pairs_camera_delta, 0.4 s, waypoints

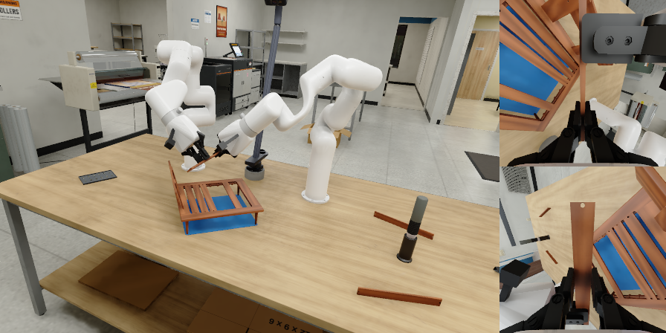R -172 -39 1070, 60 80 1, -68 51 53, 24. L -111 -56 1136, -68 50 53, -60 -80 -2, 4. Camera 646, 5 -92 -38

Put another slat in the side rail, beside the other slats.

R: position x=+0 y=+0 z=+0 grip=-5 | L: position x=+0 y=+0 z=+0 grip=+16
